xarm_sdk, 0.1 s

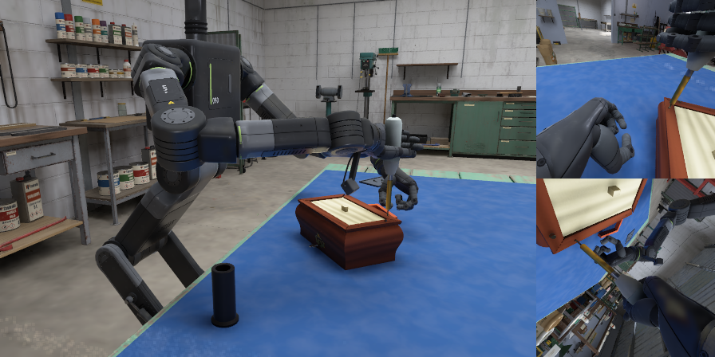R 622 -139 246, 90 42 -11, -44 88 -20, 0, tips 18 65 116, 21 79 126, 4 43 122, -12 60 120, -28 86 110. L 577 -42 75, -17 -64 -75, -97 26 0, 2, tips 17 -34 106, 18 -59 107, 6 -44 74, -10 -40 66, -22 -39 59. Base. Camera 630 -1067 401, -35 91 -24, 93 36 -1
right.set_servo_cartesian([622.0, -138.6, 246.4, -118.8, 76.8, -93.1])
right.set_gripper_position(0)
right.move_thumb(17.9, 65.3, 116.1)
right.move_index(20.5, 79.0, 125.6)
right.move_middle(4.5, 42.9, 121.8)
right.move_ring(-12.4, 59.5, 120.1)
right.move_little(-27.6, 85.5, 109.6)
left.set_servo_cartesian([577.3, -41.6, 75.4, -180.0, -41.6, -105.1])
left.set_gripper_position(18)
left.move_thumb(17.3, -34.4, 106.0)
left.move_index(18.3, -58.9, 107.4)
left.move_middle(6.5, -44.0, 73.7)
left.move_ring(-10.2, -40.1, 65.9)
left.move_little(-21.6, -39.4, 59.4)
base.move(0.0, 0.0, 0.0)

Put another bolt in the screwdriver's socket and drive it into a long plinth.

right.set_servo_cartesian([621.8, -139.0, 246.3, -120.1, 76.6, -94.4])
right.move_thumb(20.8, 87.7, 100.3)
right.move_index(20.4, 74.8, 125.7)
right.move_middle(5.5, 34.7, 117.5)
right.move_ring(-12.3, 59.8, 119.9)
right.move_little(-27.5, 85.6, 109.6)
left.set_servo_cartesian([577.2, -41.6, 75.5, -179.9, -41.6, -105.1])
left.move_thumb(17.4, -35.1, 106.0)
left.move_index(18.2, -58.6, 107.3)
left.move_middle(6.0, -44.2, 73.3)
left.move_ring(-10.3, -40.0, 65.9)
left.move_little(-21.3, -38.9, 59.1)
